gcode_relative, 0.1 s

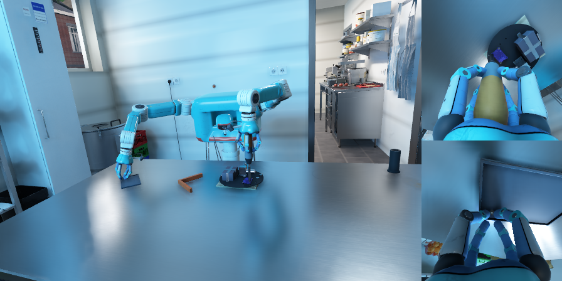R 602 -438 18, 21 -20 -96, 98 9 20, 15, tips 0 -14 123, 14 0 123, 0 15 123, -15 0 123. L 614 253 180, -2 -4 -100, 0 -100 4, 27, tips 0 22 122, 19 0 122, 0 -18 122, -18 0 122. Base. Camera 1597 447 483, -91 -33 -24, -32 94 -9

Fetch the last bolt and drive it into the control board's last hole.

T1 G91 G1 X0.0 Y0.0 Z0.0 A0.0 B0.0 C0.0 S16.7
T2 G91 G1 X-0.1 Y0.2 Z1.1 A0.0 B0.0 C0.0 S11.7
